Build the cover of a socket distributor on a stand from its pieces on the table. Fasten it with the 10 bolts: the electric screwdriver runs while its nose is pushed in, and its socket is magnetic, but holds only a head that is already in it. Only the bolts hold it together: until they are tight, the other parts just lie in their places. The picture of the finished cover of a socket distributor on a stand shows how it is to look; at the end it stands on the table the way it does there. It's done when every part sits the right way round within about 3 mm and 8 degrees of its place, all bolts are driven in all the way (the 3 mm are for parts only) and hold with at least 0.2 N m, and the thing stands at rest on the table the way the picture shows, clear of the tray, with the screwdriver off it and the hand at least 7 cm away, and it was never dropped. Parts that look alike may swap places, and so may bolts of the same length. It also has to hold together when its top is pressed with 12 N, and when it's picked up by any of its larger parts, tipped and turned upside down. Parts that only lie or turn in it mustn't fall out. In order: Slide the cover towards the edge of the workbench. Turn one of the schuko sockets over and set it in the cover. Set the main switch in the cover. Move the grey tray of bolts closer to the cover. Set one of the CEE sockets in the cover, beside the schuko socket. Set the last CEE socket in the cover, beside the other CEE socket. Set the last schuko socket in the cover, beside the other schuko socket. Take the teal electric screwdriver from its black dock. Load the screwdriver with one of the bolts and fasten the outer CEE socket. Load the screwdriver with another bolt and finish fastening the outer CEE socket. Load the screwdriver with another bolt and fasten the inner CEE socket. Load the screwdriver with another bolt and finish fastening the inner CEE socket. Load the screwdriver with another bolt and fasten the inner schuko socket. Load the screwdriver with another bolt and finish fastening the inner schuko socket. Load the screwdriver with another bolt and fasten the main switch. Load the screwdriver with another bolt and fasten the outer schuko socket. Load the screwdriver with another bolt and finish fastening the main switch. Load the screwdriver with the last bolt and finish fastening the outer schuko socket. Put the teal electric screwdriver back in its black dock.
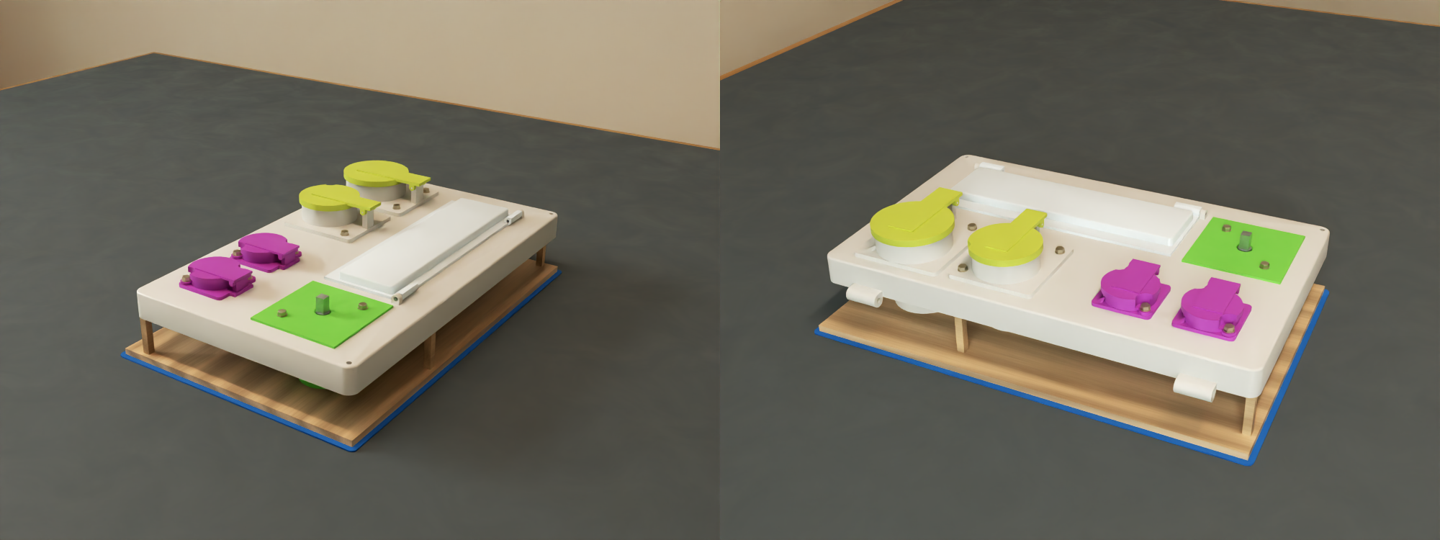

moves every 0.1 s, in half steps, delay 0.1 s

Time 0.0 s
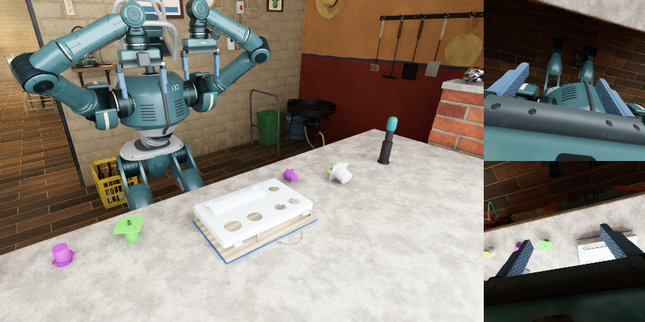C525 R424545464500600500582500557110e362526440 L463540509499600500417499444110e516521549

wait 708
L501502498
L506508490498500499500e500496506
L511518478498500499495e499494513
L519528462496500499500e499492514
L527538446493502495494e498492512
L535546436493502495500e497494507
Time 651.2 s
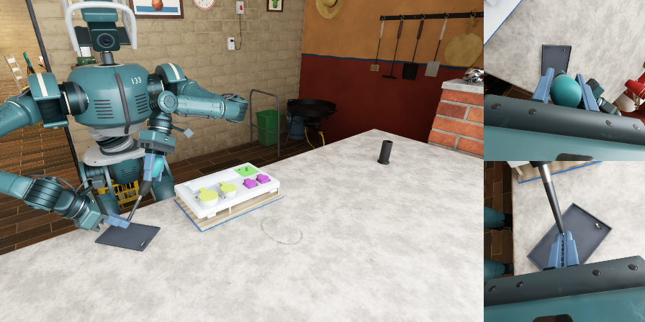C525 R416623406557571541559500419002e314567402 L436594415482582446453445431034e494567501

R502498501 L495498496472552478500
R501496503 L498498499492518493500
hold
hold
hold
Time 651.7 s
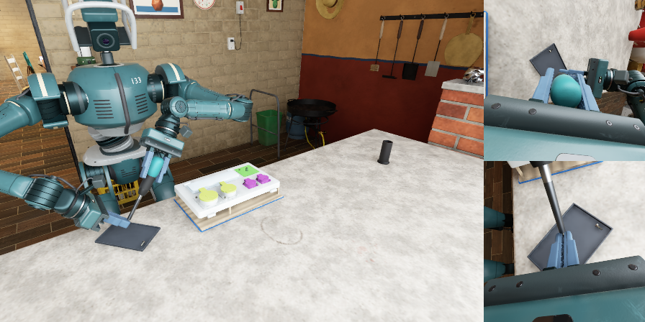C525 R416622406557572541559500419002e314567402 L436593415474575439428443461034e496568505

L498502499500500500500
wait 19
R502498501500500500514
R502498501500500500508
hold
hold
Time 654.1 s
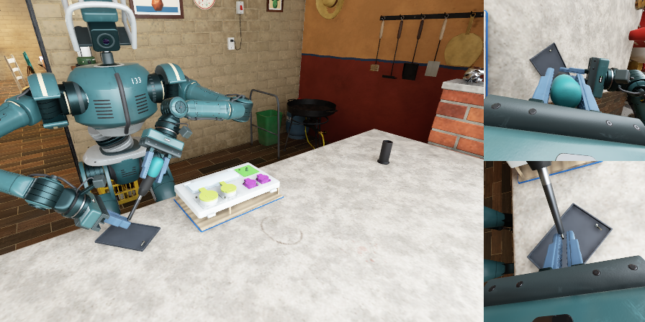C525 R416622406557572541559500419009e314567402 L436593415473575439428443461034e496569504

R498500499
R493498495
R488498491 L504496501
R485500490 L512488509501498498500
R487502490 L523478518503496497500
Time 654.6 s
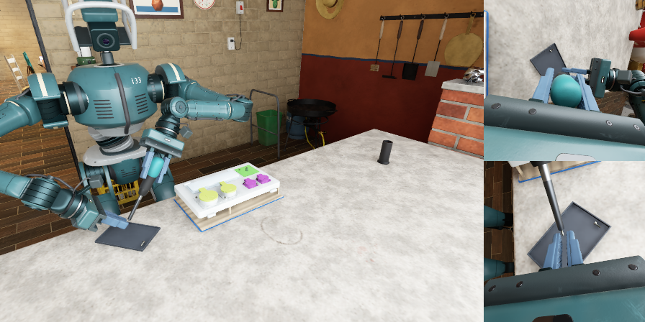C525 R414622404557572541559500419009e313567403 L437593415475575439428443460034e497568505

R493500495 L536466529507494494500
L550456537509492493500
L562450545510490491500
L568448552511488489500
L574450552513488490500
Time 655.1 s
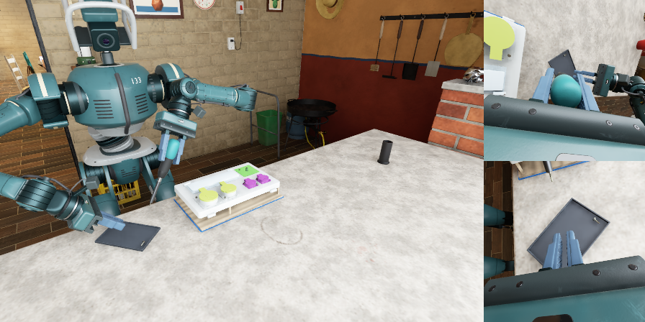C525 R413622404557572541559500419009e312567403 L451581426486582444428453450034e502559514

L578454554513488488500
L581460557513488488500
L584466560513488488500
L586472561514486486500
L585476563516486487500
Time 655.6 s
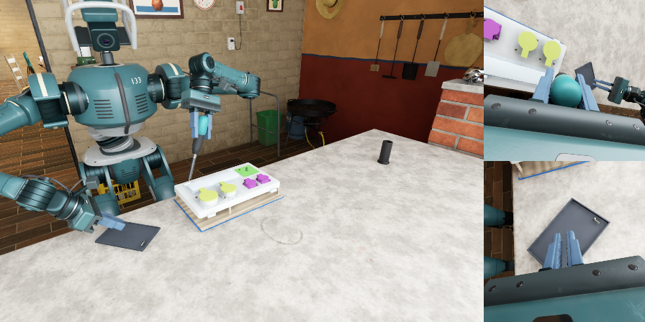C525 R413622404557572541559500419009e312567403 L474571442502589454430469436034e506551528

L583480562515486489500
L583488562514486486500
L582498564516486487500
L584506567516486487500
L582516566514486486500
